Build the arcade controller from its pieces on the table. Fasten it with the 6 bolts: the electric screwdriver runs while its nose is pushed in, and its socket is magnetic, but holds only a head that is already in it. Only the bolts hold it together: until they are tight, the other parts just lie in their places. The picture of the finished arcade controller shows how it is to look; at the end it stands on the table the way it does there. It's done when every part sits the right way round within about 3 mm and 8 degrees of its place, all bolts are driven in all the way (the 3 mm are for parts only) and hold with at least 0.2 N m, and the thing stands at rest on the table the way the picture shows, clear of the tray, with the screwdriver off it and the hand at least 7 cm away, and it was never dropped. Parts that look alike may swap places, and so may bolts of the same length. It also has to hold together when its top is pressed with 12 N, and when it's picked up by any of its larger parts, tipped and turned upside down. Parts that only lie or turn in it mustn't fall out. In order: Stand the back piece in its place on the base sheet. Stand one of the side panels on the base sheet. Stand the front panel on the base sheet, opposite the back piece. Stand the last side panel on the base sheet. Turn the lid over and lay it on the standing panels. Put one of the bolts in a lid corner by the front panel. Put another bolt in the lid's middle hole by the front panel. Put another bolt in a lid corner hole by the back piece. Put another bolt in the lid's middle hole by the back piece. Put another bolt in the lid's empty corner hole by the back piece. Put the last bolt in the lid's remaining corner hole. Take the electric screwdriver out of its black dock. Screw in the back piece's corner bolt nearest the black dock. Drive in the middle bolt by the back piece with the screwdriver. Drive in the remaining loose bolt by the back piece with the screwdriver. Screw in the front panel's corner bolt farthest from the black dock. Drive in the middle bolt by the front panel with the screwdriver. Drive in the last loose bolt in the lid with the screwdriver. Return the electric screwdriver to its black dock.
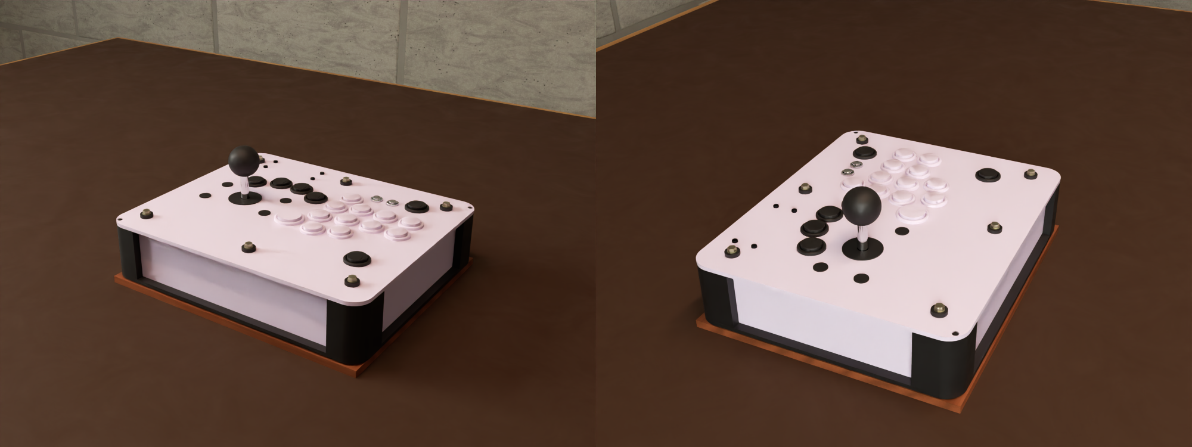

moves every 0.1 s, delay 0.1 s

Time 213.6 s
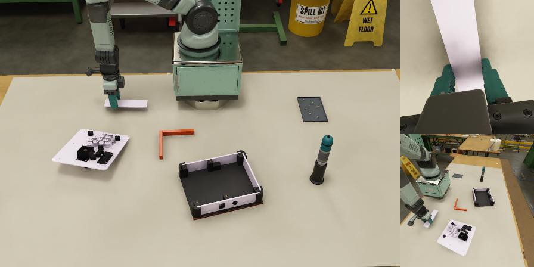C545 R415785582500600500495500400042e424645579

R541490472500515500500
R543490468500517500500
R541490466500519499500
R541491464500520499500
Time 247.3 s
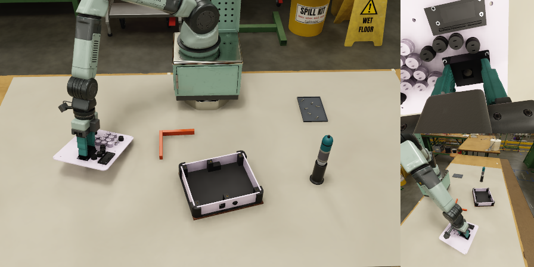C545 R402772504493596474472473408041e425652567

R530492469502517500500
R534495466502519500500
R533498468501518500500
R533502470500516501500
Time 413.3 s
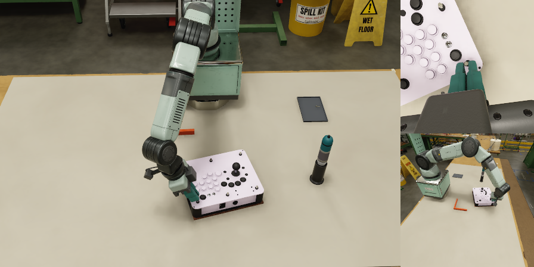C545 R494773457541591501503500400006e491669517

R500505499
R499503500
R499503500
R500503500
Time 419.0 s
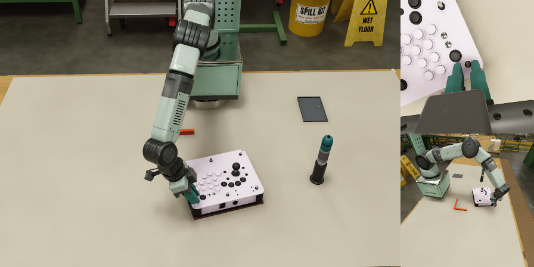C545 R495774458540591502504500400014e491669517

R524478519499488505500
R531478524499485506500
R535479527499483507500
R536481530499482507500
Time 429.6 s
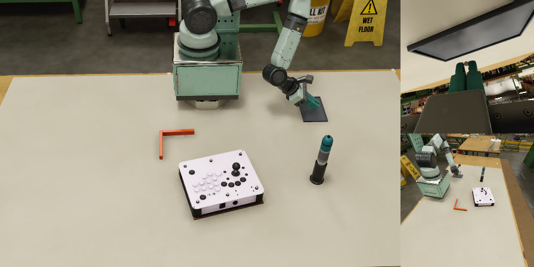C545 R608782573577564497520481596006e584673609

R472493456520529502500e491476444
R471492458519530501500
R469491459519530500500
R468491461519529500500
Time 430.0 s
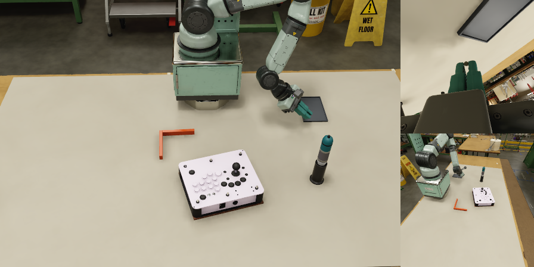C545 R598779557572568486553460575006e580666592

R468490461519530499500
R467489464518530498500
R467490466518529498500
R466491467518530497500
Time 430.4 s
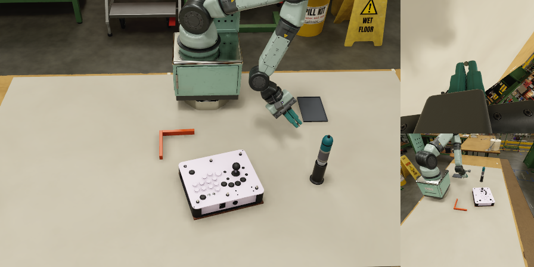C545 R585775542565572475576444534006e572657574

R465493467517531496500
R465493470516530496500
R464492471516531495500
R462491472516531495500
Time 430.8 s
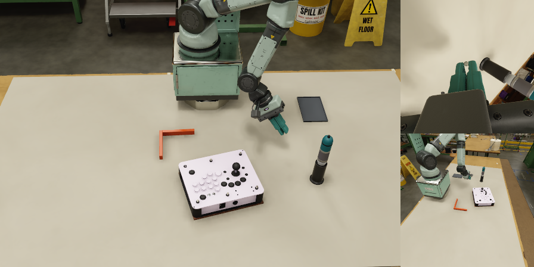C545 R569771527555577466575437479006e556647557

R461491473515531494500
R462492475514531494500
R462492477514531494500
R462493478514531493500
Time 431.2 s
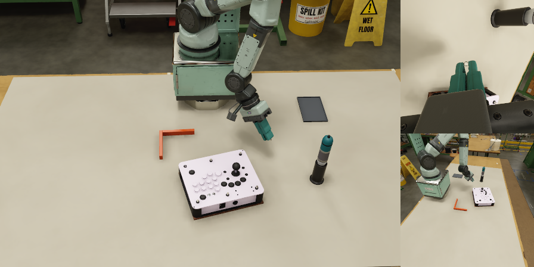C545 R555768517546580461554440441006e544642550

R460493479513531492500e464488487
R460495481512531492500
R459496482512532492500
R459496483512532492500
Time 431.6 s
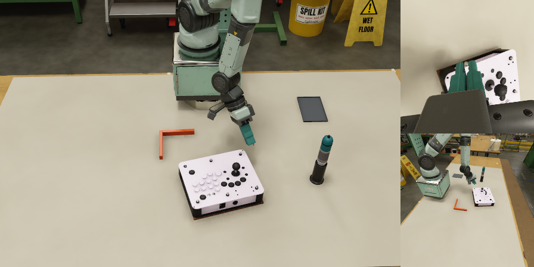C545 R536765508536583458509452413006e526636543

R459497484511532492500
R457498486511533491500
R457500487510533491500
R456501489510532491500
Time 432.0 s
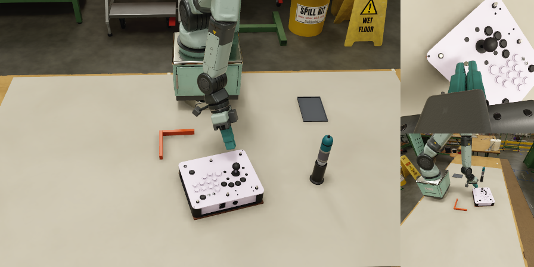C545 R519764501526586457462468413006e510633540

R456502491509532491500
R454502493509533491500
R456503493508533491500
R458506494507530491500
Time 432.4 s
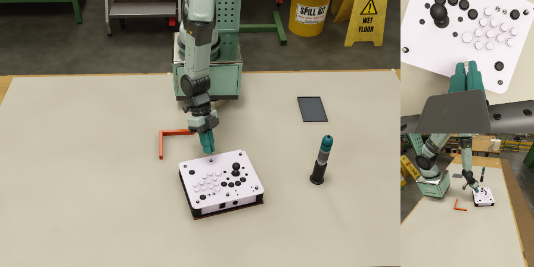C545 R503765498519589458428484433006e497633539

R463508495506526492500
R471509498505520494500
R480509499503515496500
R490507500502508498500
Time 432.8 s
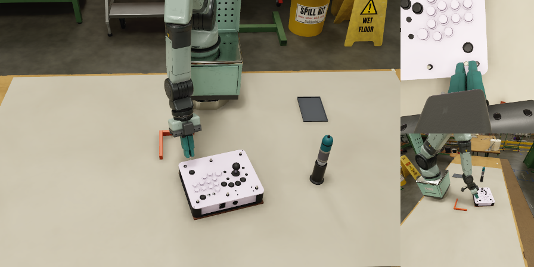C545 R488768496513591460407498464006e483635538

R496506500501503500500
R499503499500501500500
hold
R500500500
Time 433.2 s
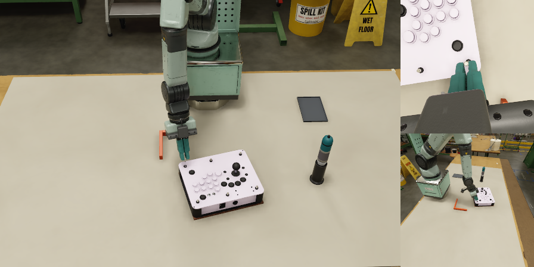C545 R485770496512591461404500472006e481637537

hold
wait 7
R500502500
R500504500
R500505500
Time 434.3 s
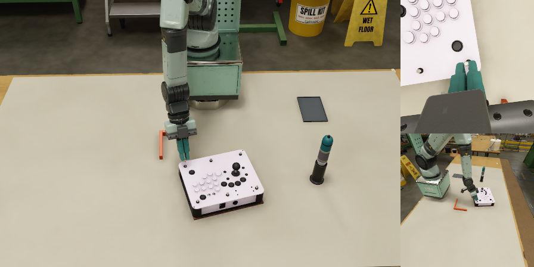C545 R485771496512591461404500472006e481638536

R499505500
R499505500
R499505500
R500505500
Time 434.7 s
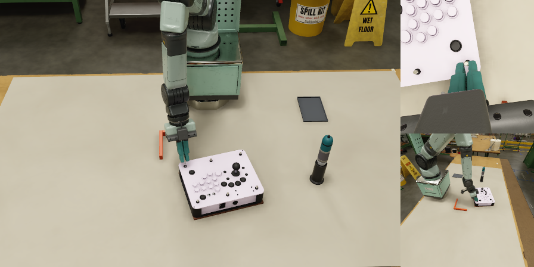C545 R485773496512591461404500472006e481639535

R500505500
R500504500
R500503500
R500503500
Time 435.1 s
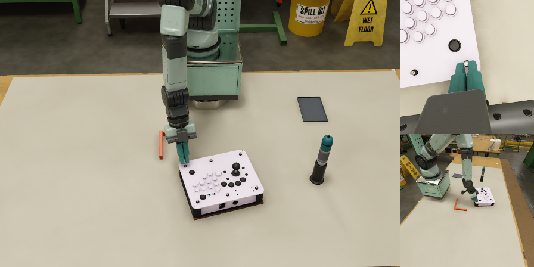C545 R484775496512591461404500472006e482641533

R500503500
R500502500
R500500500
hold
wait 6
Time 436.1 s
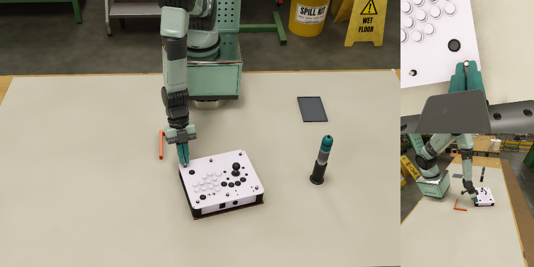C545 R484775496512591461404500472006e482641533

R500501501
R500501502
hold
R499501501
hold
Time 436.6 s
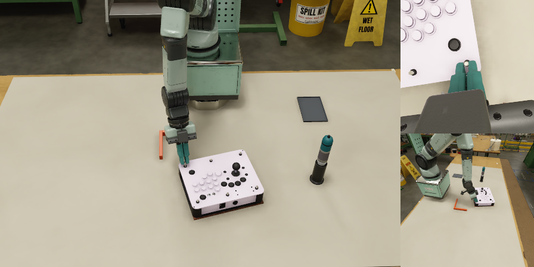C545 R484776496512591460404500471006e482642533

R499501500
R499501499
hold
R500501499
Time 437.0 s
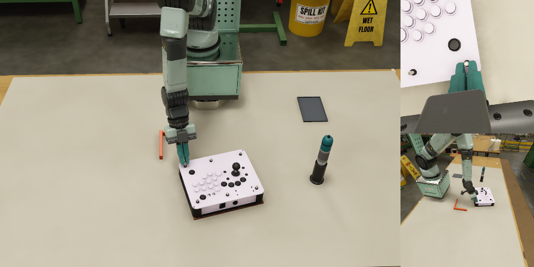C545 R484776496512591461404500471006e481642533

hold
R501500500
hold
hold
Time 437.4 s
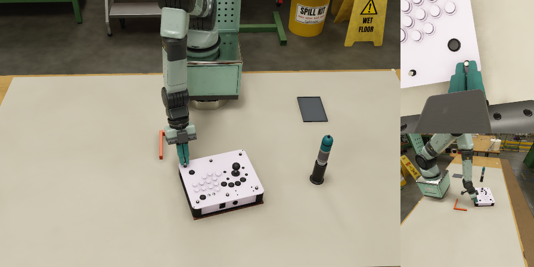C545 R484776496512591461404500472006e482642532

R500500501
hold
hold
hold
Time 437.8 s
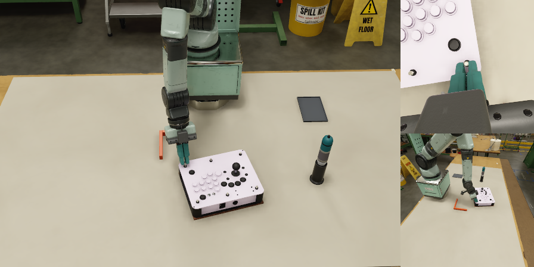C545 R484776496512591460404500472006e482642532

hold
hold
hold
R500501500
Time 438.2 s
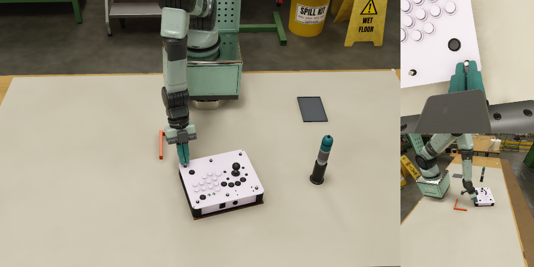C545 R484776496512591460404500472006e482642532

R500502500
R500502500
hold
hold
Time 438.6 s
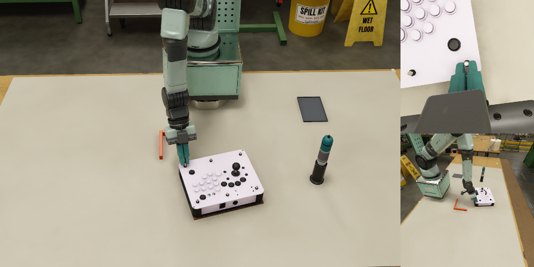C545 R484776496512591461404500472006e482642532

hold
hold
hold
hold
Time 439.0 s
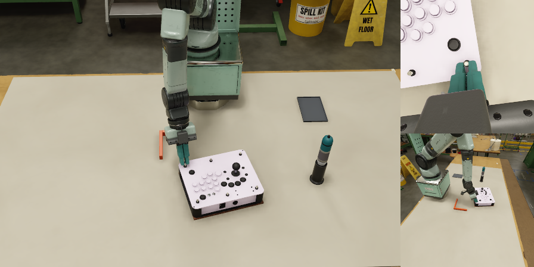C545 R484776496512591461404500472006e482642532

R500500500500500500514
R500500500500500500508
hold
hold
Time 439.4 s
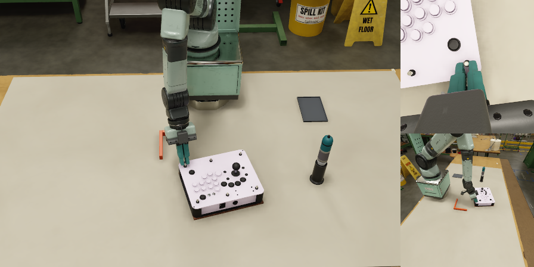C545 R484776496512591461404500472020e482642532

hold
hold
hold
hold
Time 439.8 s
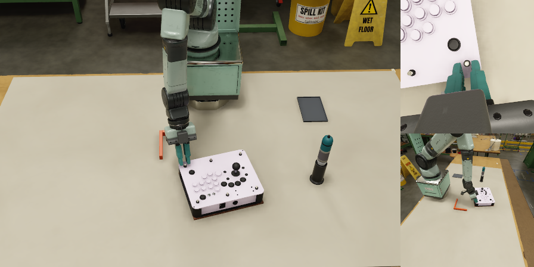C545 R484776496512591461404500472014e482642532

hold
hold
hold
hold
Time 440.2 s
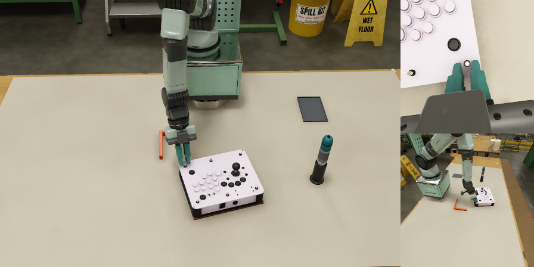C545 R484776496512591461404500472014e482642532

hold
hold
hold
hold
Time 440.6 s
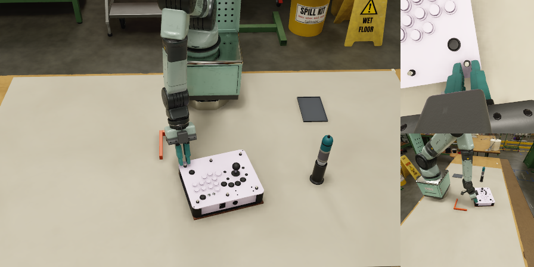C545 R484776496512591461404500472014e482642532

hold
hold
hold
hold
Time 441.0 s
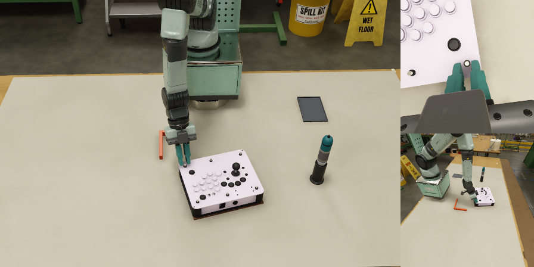C545 R484776496512591461404500472014e482642532

hold
hold
hold
hold
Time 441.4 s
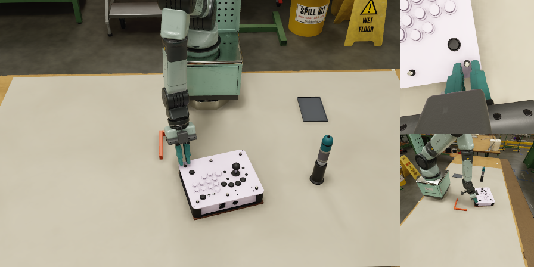C545 R484776496512591461404500472014e482642532

hold
hold
hold
hold
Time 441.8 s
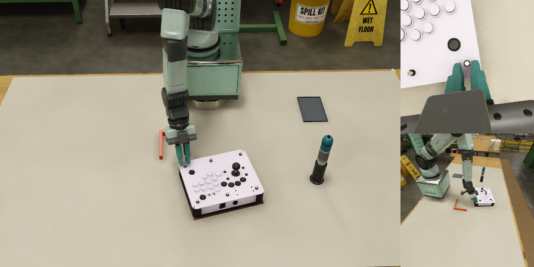C545 R484776496512591461404500472014e482642532

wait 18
R500498500
R500496500500500500505
R502492500
R505489500501500500509
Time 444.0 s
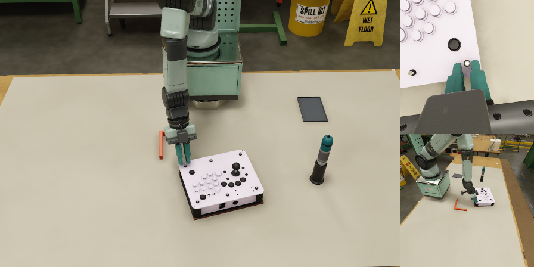C545 R484776496512591461404500472014e482642533

R512484500502500499500
R520481499504501498508
R529479498505501498500
R539478496506501498505
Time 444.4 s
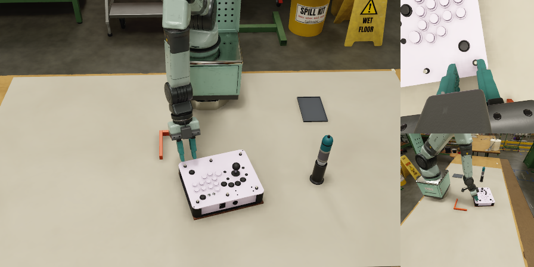C545 R490769496513592464404503473031e483634539

R546478496507501498500
R550477496508502498505
R551476495508502498500
R550477495508502499505
